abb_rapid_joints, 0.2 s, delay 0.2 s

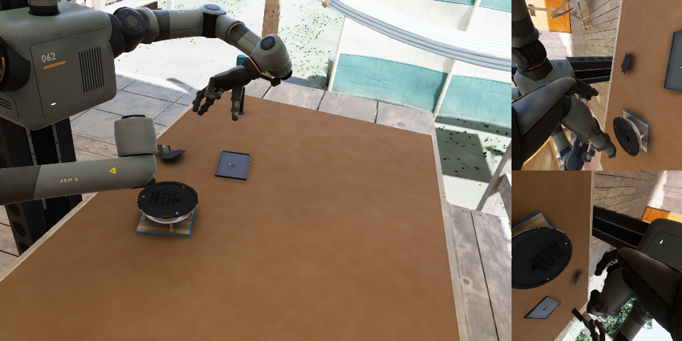R joints 50 61 -56 108 -51 79 4, 383 -9 948, 2 89 -45, -92 -16 -36, 16, tips 17 24 108, 26 69 109, 6 44 75, -13 40 67. L joints 44 85 -48 100 -41 99 9, 411 208 983, 10 -72 -69, 99 1 12, 96, tips 17 13 122, 29 -104 124, 6 -107 125, -13 -40 67. Torso joints 582. Base. Camera 961 -656 1478, -36 75 -55, 87 49 10
T_ROB_R: MoveAbsJ [49.8,61.1,-55.7,107.5,-51.1,79.1,4.0], vmax, fine, tool0;
T_ROB_R: g_MoveTo 16.1;
T_ROB_R: Set_thumb [17.4,23.7,107.7];
T_ROB_R: Set_index [26.0,68.8,109.0];
T_ROB_R: Set_middle [5.6,43.8,74.7];
T_ROB_R: Set_ring [-13.1,40.1,66.6];
T_ROB_L: MoveAbsJ [44.3,85.2,-47.8,100.2,-40.8,98.8,8.7], vmax, fine, tool0;
T_ROB_L: g_MoveTo 96.0;
T_ROB_L: Set_thumb [16.5,12.8,121.8];
T_ROB_L: Set_index [28.8,-103.7,124.3];
T_ROB_L: Set_middle [5.6,-106.9,124.8];
T_ROB_L: Set_ring [-13.1,-40.2,66.6];
Set_torso [581.7];
Set_base [0.0,0.0,0.0];

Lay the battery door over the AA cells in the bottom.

T_ROB_R: MoveAbsJ [39.1,62.6,-48.2,108.6,-44.6,76.5,-13.2], vmax, fine, tool0;
T_ROB_R: Set_thumb [17.5,24.0,107.8];
T_ROB_R: Set_index [25.9,68.8,108.9];
T_ROB_R: Set_middle [5.6,43.8,74.8];
T_ROB_R: Set_ring [-13.3,40.1,66.3];
T_ROB_L: MoveAbsJ [41.7,84.7,-45.9,99.0,-44.6,103.4,-10.2], vmax, fine, tool0;
T_ROB_L: Set_thumb [16.5,10.8,122.8];
T_ROB_L: Set_index [28.8,-104.7,124.3];
T_ROB_L: Set_middle [5.6,-104.9,124.8];
T_ROB_L: Set_ring [-13.3,-40.4,65.8];
